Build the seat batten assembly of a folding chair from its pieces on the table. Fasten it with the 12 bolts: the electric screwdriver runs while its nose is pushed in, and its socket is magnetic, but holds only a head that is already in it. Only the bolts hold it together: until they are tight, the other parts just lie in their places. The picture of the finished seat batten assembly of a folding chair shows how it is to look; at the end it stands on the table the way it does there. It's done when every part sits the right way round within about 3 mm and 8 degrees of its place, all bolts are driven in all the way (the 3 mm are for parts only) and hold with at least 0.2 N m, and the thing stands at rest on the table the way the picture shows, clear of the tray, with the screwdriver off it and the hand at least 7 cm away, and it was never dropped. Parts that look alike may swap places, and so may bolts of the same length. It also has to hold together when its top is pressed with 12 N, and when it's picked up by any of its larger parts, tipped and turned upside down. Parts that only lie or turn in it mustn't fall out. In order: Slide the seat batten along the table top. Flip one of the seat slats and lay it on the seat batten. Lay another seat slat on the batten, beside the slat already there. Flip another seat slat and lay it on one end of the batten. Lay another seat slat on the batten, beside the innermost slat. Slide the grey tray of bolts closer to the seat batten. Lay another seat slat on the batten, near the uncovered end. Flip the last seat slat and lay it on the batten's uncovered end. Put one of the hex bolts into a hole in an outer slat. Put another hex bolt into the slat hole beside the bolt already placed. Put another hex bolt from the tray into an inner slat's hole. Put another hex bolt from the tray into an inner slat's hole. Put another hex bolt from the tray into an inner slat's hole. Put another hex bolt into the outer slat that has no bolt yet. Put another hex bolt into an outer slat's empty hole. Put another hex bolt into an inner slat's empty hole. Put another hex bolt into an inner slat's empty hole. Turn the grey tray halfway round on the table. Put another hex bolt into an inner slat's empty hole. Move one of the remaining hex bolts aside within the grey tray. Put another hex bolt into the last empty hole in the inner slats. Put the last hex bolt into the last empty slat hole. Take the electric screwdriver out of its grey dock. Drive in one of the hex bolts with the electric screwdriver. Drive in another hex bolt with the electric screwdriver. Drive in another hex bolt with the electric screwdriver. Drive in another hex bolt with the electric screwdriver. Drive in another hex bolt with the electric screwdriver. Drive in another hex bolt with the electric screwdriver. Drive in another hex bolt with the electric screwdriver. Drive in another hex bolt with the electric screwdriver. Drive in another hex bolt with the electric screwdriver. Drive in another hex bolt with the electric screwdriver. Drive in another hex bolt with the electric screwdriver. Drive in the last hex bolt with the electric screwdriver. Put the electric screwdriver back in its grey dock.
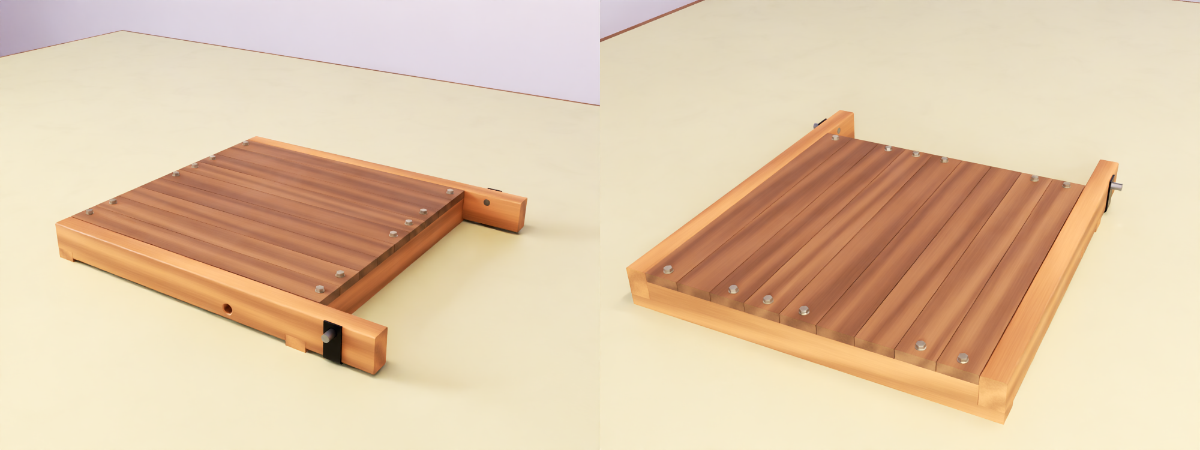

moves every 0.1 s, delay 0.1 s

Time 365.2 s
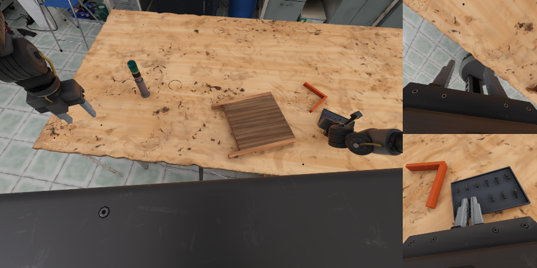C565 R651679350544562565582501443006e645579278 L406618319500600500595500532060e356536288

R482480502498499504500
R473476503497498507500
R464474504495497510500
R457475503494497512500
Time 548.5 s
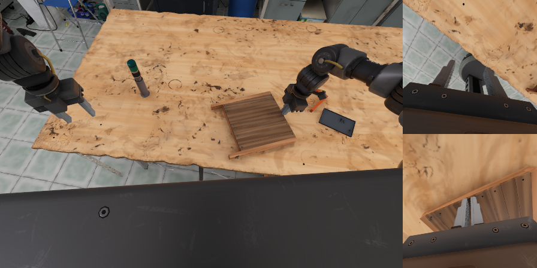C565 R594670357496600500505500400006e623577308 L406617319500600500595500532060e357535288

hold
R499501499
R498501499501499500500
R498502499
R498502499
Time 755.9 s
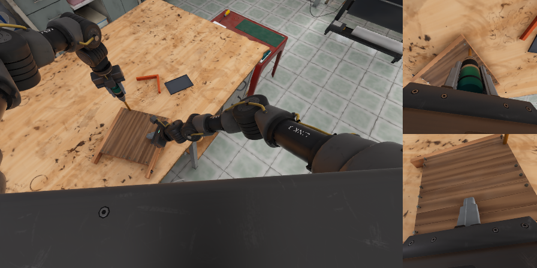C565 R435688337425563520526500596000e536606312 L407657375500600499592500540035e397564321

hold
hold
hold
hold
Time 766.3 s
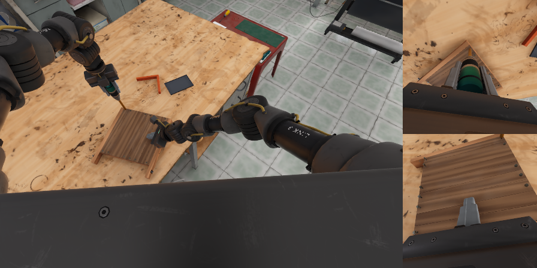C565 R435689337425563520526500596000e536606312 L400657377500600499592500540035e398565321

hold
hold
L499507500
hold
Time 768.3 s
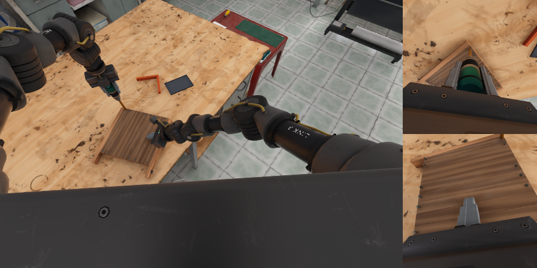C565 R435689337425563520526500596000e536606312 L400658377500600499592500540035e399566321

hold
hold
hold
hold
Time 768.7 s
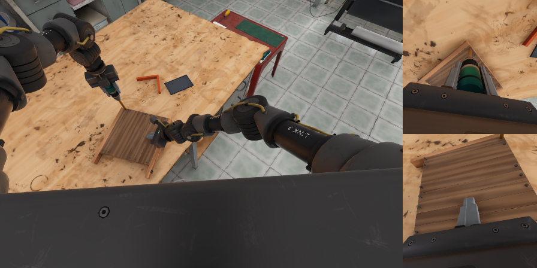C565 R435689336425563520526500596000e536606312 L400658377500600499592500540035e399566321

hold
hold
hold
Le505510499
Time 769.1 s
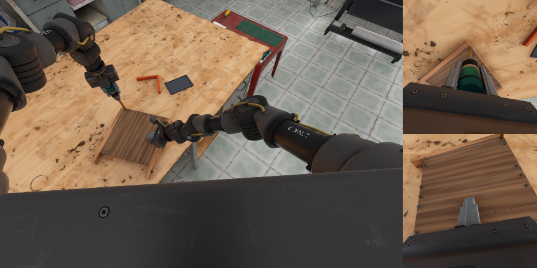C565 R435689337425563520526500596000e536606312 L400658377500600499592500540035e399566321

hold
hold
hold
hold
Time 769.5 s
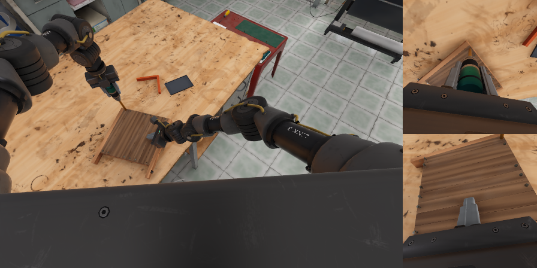C565 R435689336425563520526500596000e535607312 L400659377500600499592500540035e400568321

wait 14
L499504501
L500501501
L500496499
L499491496
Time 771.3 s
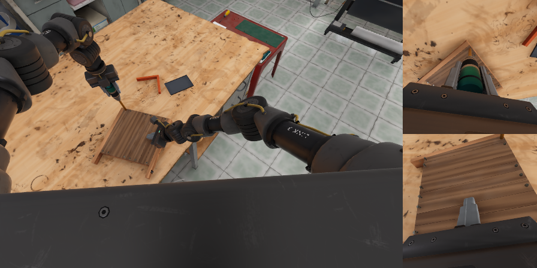C565 R435689336425563520526500596000e536607311 L400658377500600499592500540035e400568321

L495488486e468487488
L492486474e458481482
L491491461
L489493453e448489467
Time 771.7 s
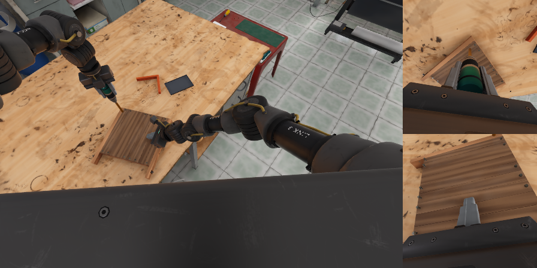C565 R435689336425563520526500596000e536606311 L398653367500600499592500540035e383562313

L486495449
L484494449
L483496448
L483497446
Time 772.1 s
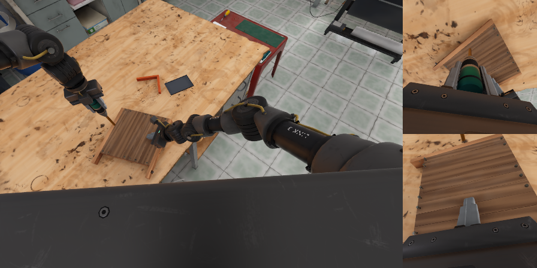C565 R435690336425563520526500596000e536607311 L393651348500600499592500540035e368560302

L486497448
L488496452e473494463
L490497460
L492498468
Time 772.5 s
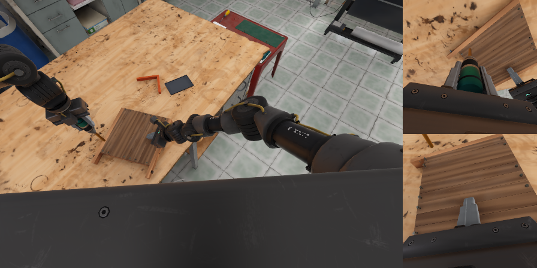C565 R435689336425563520526500596000e536606312 L387650327500600499592500540035e354558286

L495499480
L498500488
hold
hold
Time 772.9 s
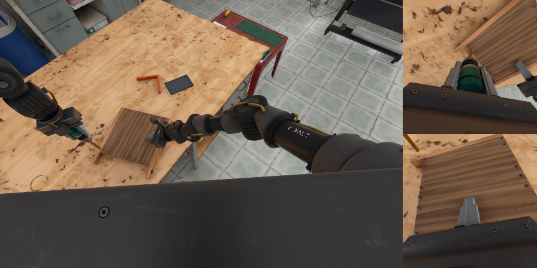C565 R435689336425563520526500596000e536606312 L385649318500600499592500540035e349557277

hold
hold
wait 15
L498501501
L497503502
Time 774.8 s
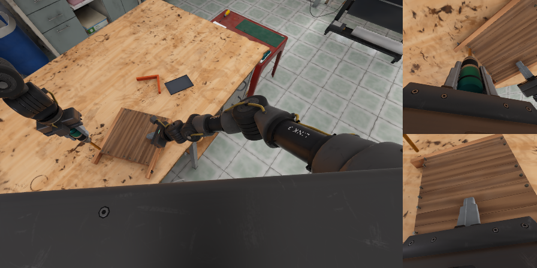C565 R435689336425563520526500596000e536606312 L385649318500600499592500540035e349557277

L497505502
L499505502
L500505502
L500505501
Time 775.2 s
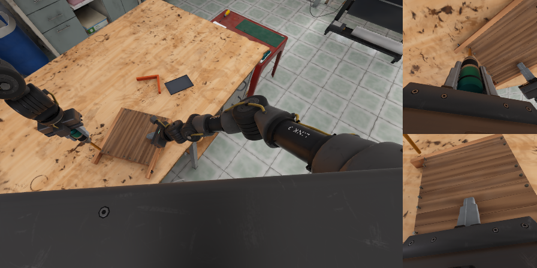C565 R435689336425563520526500596000e536606312 L384651319501600499592500540035e349558277

L500505501
L500505501
L500505501
L500506501
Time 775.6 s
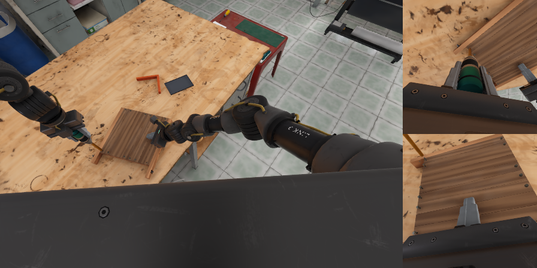C565 R435689336425563520526500596000e536606312 L384654319500600499592500540035e349559278

L500505501
L500505501
L500505501
L499506501
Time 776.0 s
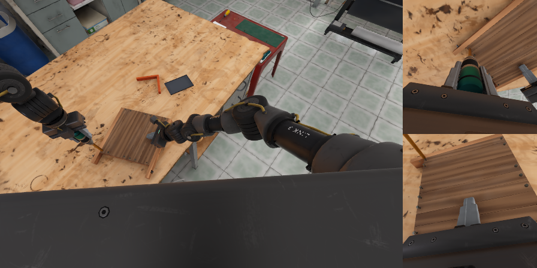C565 R435689336425563520526500596000e536606312 L384655319501600499592500540035e349560278

hold
hold
L499504500
hold
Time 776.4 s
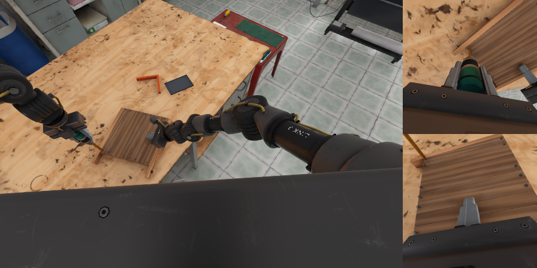C565 R435689336425563520526500596000e536606312 L384656319501600499592500540035e349561278

L499505500
hold
L499504501
L499505501
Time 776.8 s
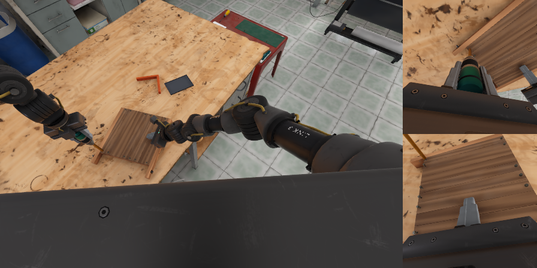C565 R435689336425563520526500596000e536606312 L384656319500600499592500540035e349561278

hold
hold
hold
L499505500
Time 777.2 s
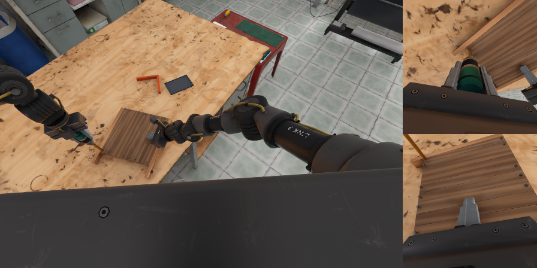C565 R435689336425563520526500596000e536606312 L384657319500600499592500540035e350561279

hold
L499505501
hold
L499505501
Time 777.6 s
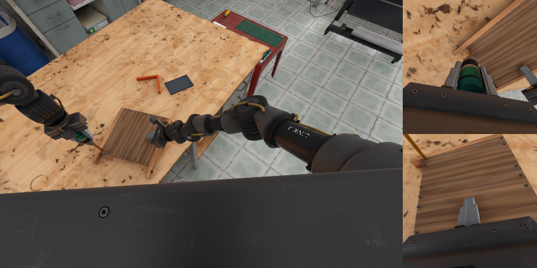C565 R435689337425563520526500596000e536606312 L384657319500600499592500540035e350561279

hold
hold
L499505500
hold
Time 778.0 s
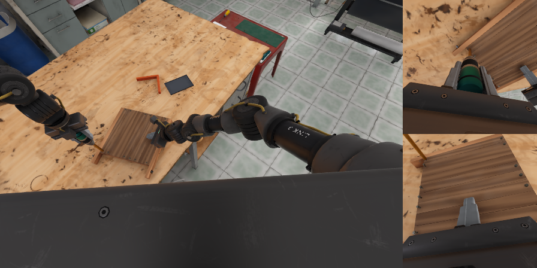C565 R435689336425563520526500596000e536606312 L384657319500600499592500540035e350561279

hold
L498505501
hold
L499505501
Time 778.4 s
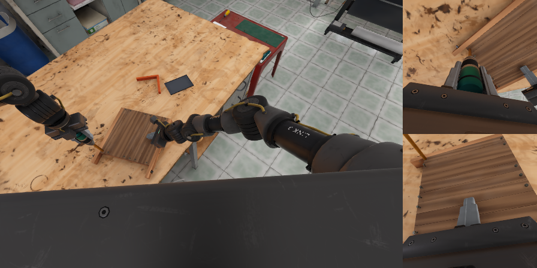C565 R435689336425563520526500596000e536606312 L384658319501600499592500540035e350561279

hold
L499506500
hold
hold
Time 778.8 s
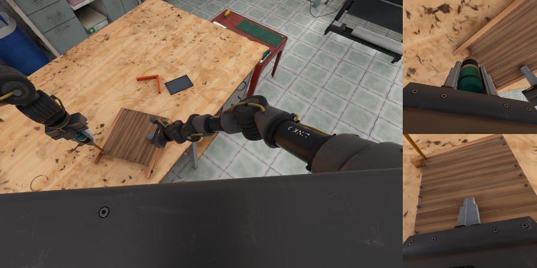C565 R435689337425563520526500596000e536606312 L384658319500600499592500540035e350562279

L499505501
hold
L499505501
hold
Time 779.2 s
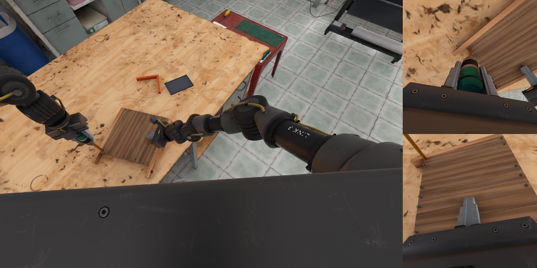C565 R435689336425563520526500596000e536606312 L384658319500600499592500540035e350562279

hold
L499506500
hold
hold
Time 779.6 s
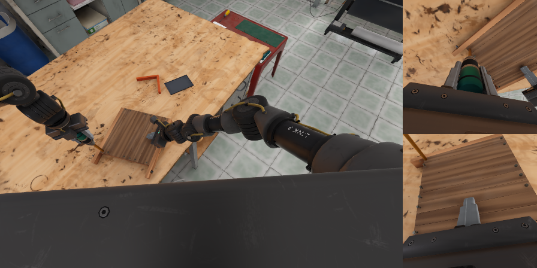C565 R435689336425563520526500596000e536606312 L384658319500600499592500540035e350562279

L498505501
hold
L499505501
hold
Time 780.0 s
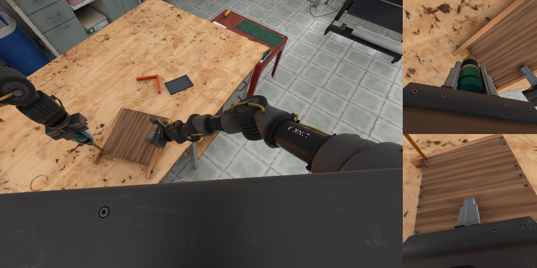C565 R435689336425563520526500596000e536606312 L384658319501600499592500540035e350562279

L499506500
hold
hold
L499505501
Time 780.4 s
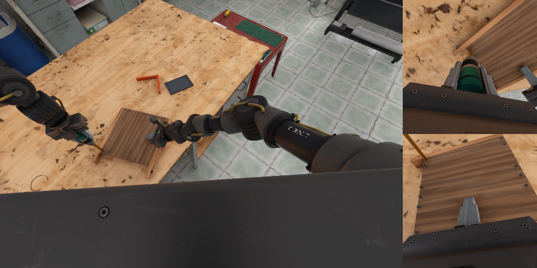C565 R435689337425563520526500596000e536606312 L384658319500600499592500540035e350562279

hold
hold
hold
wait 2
Le504562476
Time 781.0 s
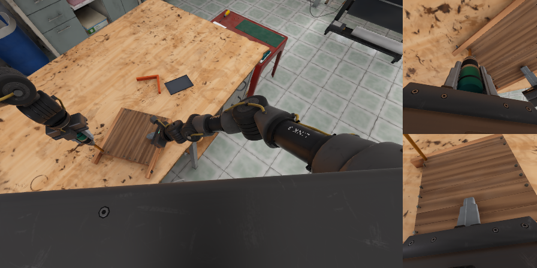C565 R435689336425563520526500596000e536606312 L384658319500600499592500540035e350562279

hold
hold
hold
hold
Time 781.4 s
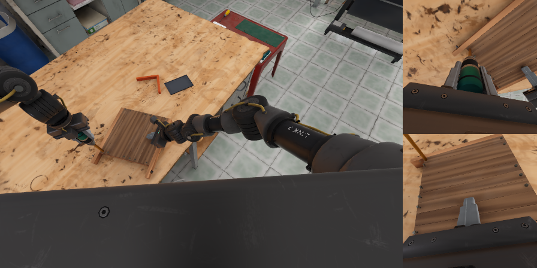C565 R435689336425563520526500596000e536606312 L384658319500600498592500540035e351577273

hold
L499505501
hold
hold
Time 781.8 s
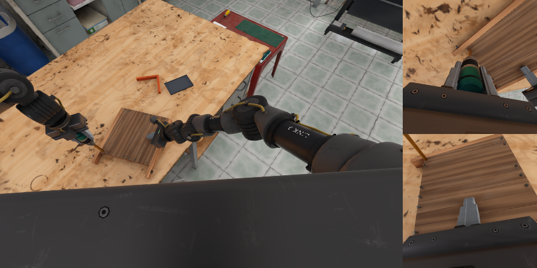C565 R435689336425563520526500596000e536606312 L384658319500600499592500540035e351577273

hold
hold
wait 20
L499504501
L499502501
